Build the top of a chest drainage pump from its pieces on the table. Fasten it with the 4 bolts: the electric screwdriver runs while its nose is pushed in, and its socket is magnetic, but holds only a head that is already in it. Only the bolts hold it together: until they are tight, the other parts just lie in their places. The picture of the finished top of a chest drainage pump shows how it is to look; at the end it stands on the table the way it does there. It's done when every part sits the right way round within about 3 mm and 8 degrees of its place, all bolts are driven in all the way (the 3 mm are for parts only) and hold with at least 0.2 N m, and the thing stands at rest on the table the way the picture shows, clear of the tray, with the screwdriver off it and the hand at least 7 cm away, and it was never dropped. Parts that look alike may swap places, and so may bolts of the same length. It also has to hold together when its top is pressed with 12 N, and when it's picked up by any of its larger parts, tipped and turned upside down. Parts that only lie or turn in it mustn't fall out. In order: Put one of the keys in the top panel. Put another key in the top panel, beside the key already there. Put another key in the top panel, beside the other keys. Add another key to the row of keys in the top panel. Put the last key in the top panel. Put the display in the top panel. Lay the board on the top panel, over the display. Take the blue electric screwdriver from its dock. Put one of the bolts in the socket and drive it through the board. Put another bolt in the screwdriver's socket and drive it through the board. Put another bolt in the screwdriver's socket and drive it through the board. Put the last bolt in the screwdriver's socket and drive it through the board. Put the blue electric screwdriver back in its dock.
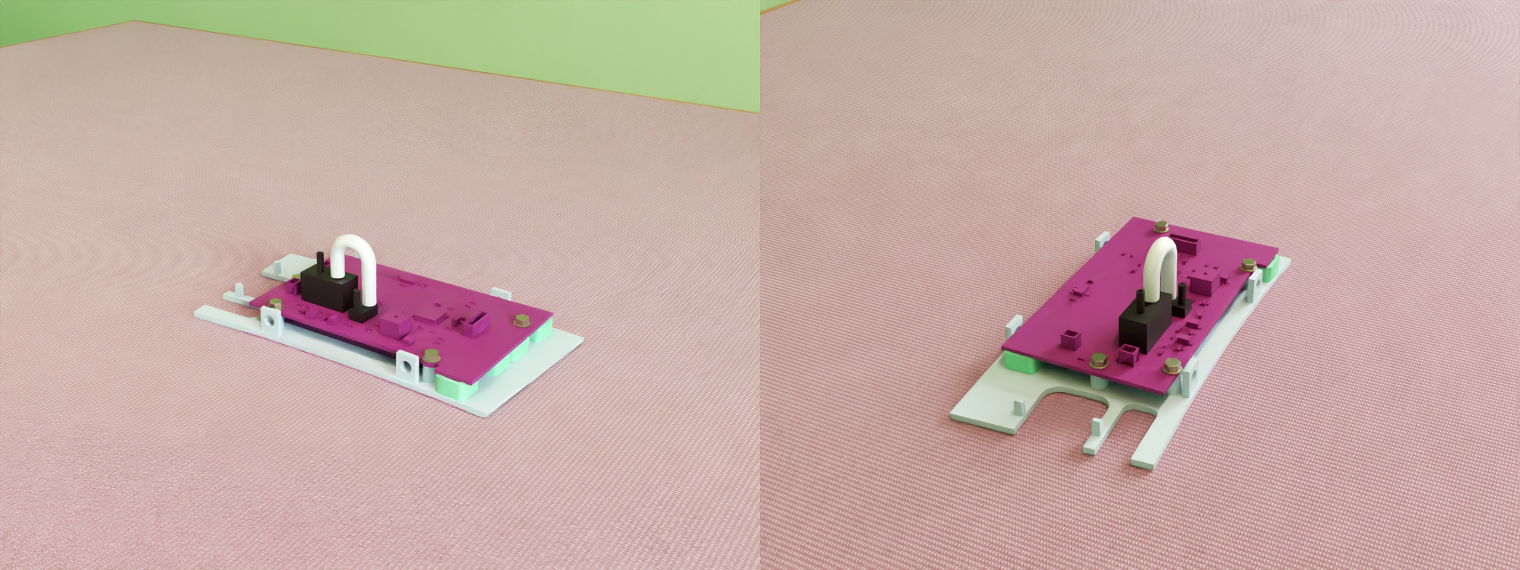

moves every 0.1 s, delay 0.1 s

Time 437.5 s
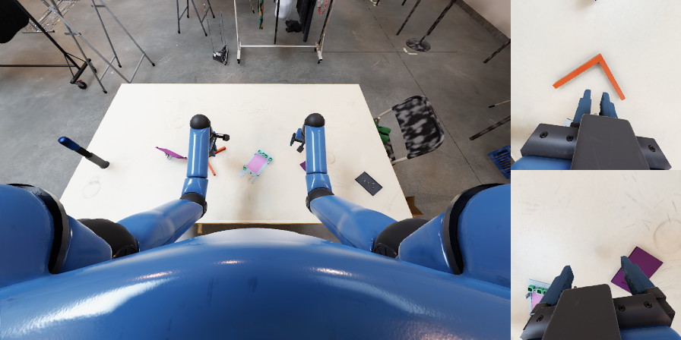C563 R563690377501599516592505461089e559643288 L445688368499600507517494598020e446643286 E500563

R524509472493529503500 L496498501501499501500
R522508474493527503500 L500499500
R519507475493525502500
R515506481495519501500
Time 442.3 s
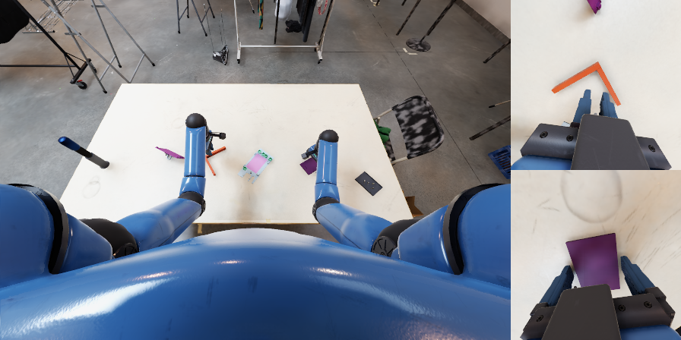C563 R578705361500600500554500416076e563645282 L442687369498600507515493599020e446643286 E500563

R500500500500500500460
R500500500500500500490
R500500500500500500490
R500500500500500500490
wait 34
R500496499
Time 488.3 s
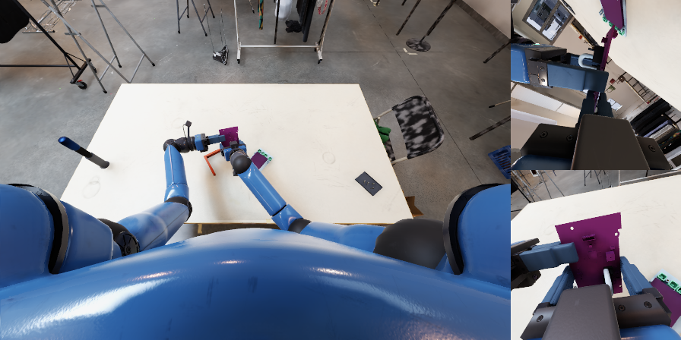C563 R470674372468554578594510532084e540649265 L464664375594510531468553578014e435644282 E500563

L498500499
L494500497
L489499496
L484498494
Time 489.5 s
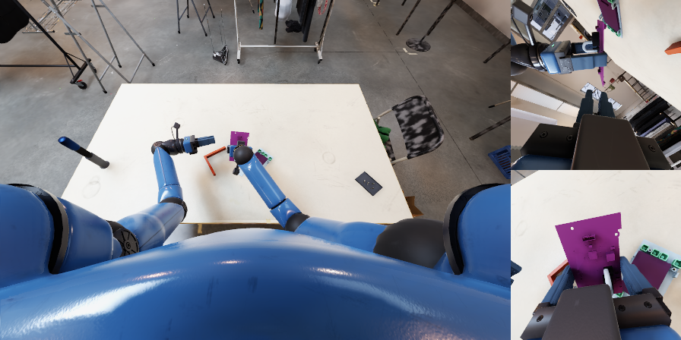C563 R481683369485580558598521497084e537647272 L453663371594510531468553578014e431644281 E500563

R525517491477519502500 L500500500
R524517492477519501500
R525517491476518501500
R525517490477518500500
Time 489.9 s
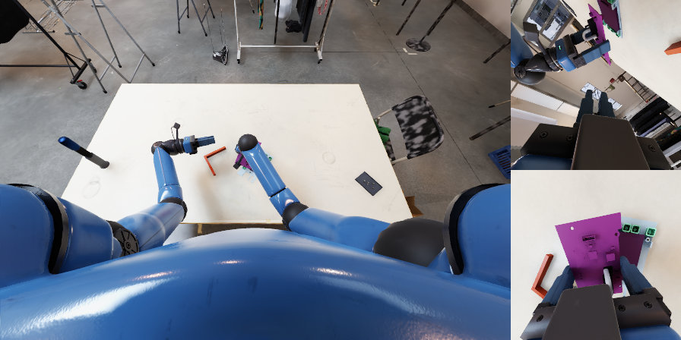C563 R492691366496596529591516462084e536643282 L453663371594510531468553578014e431644281 E500563

R521516491480515500500
R516514492484512500500
R510510495490507500500
R505507498496503499500
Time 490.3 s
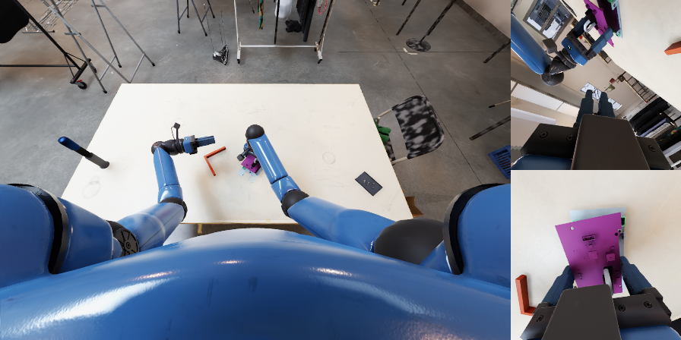C563 R501698362499600502580502441084e536640289 L453663371594510531468553578014e431644281 E500563

hold
R500501499
hold
hold
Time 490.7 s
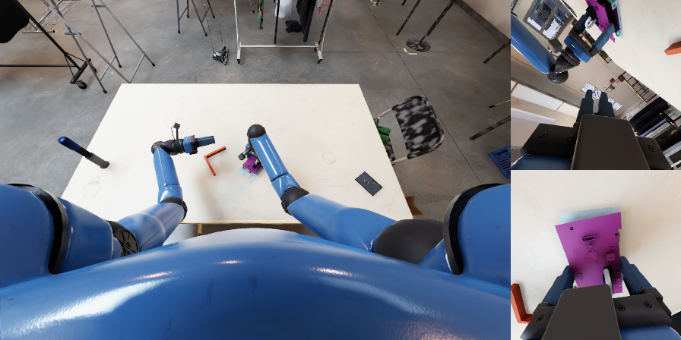C563 R502699362500600500580500440084e536639289 L453663371594510531468553578014e431644281 E500563

hold
hold
hold
hold
hold
hold
hold
hold
R500499500
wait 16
R500502499
R499505499500501499500
R499507499
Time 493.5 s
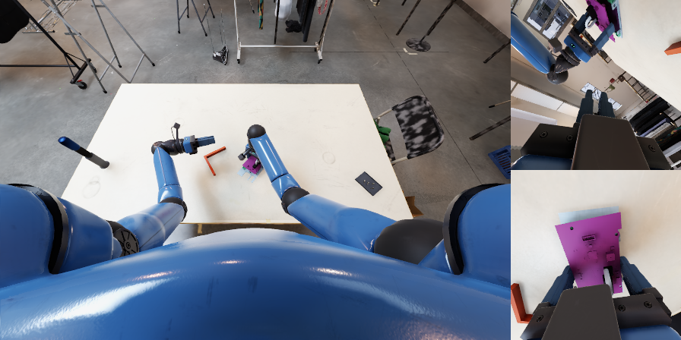C563 R502700362500600500580500439084e536639289 L453663371594510531468553578014e431644281 E500563

R500506500
R500505500
R500505500
R500504500
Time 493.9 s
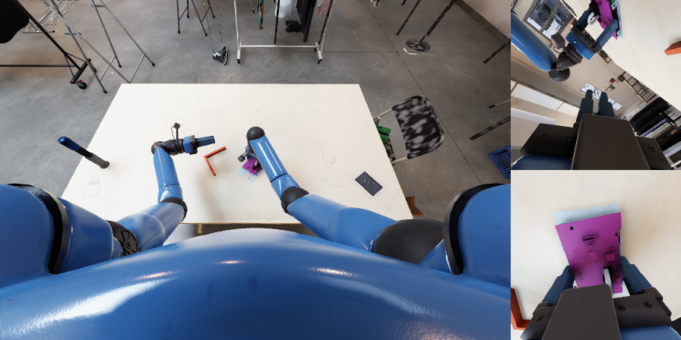C563 R501703362501600500579499439084e535639289 L453663371594510531468553578014e431644281 E500563

R499502500
R499501500
R500502500
hold
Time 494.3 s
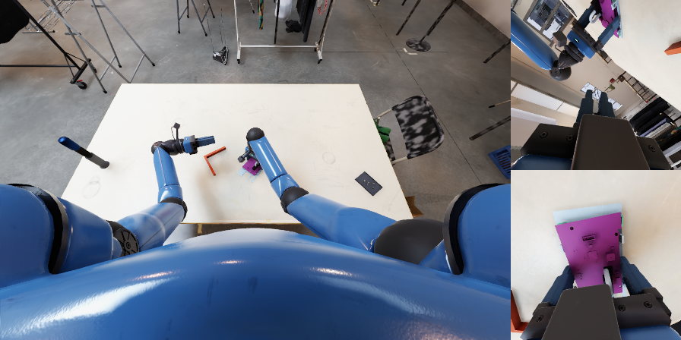C563 R501704362501600500579500439084e535639290 L453663371594510531468553578014e431644281 E500563

hold
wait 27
R501500499
R502500499
R501501499
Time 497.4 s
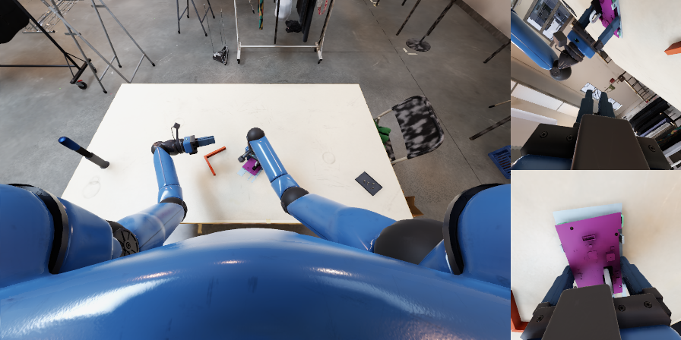C563 R501704362501600500579500439084e535639289 L453663371594510531468553578014e431644281 E500563

hold
hold
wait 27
R500501500499500500514
hold
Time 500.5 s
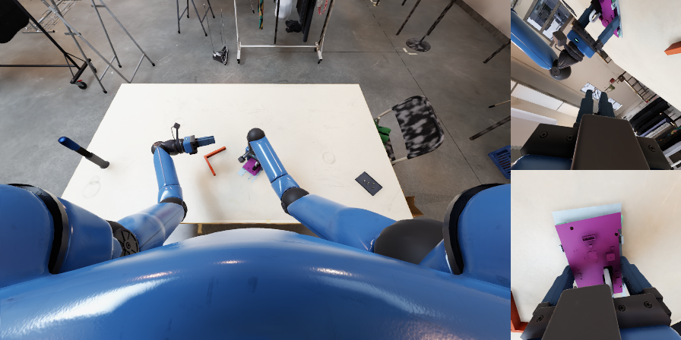C563 R501704362500600500579500439084e536639290 L453663371594510531468553578014e431644281 E500563

hold
hold
R500497501
R500490500
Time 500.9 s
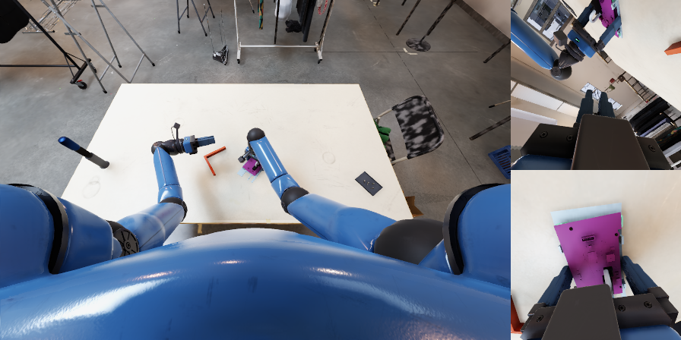C563 R502704362500600499579499439094e535639289 L453663371594510531468553578014e431644281 E500563

R501483500
R501480500
R501482500
R501490500
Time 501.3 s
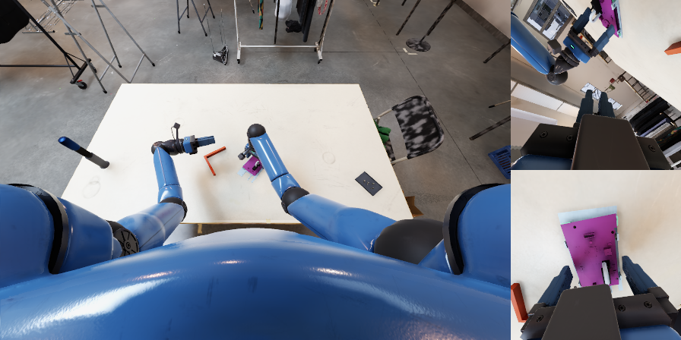C563 R502696362500600499579500439094e536639289 L453663371594510531469553578014e431644281 E500563

hold
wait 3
R500499499
hold
hold
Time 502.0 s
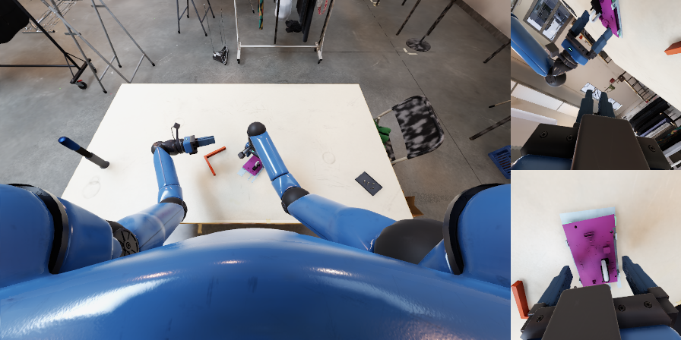C563 R502696362500600499579499439094e536639289 L453663371594510531468553578014e431644281 E500563

R500500500
hold
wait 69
R499495500
R499489500
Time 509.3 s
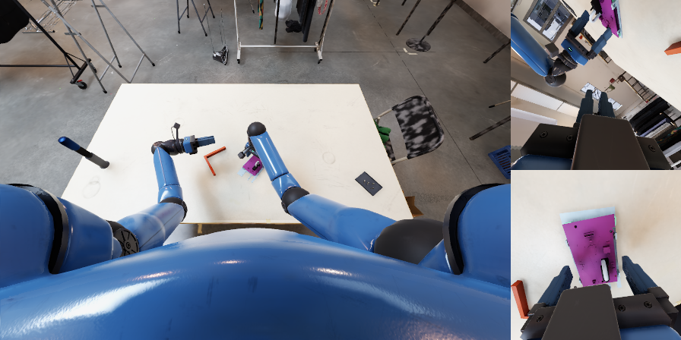C563 R502695362500600499579499439094e536639289 L453663371594510531468553578014e431644281 E500563

R499481500
R499475500
R500477500
R500483500
